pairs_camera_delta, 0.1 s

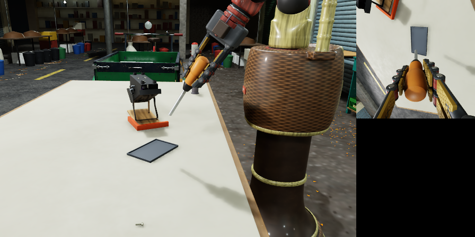R 44 -117 810, -55 75 37, 71 65 -26, 34. Base. Camera 400, 1 -95 -31

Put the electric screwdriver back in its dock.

position x=+2 y=-28 z=+52 rotation rx=-0.5 ry=+4.9 rz=-0.5 grip=-16 | base forward=+0 left=+0 turn_left=+0.0
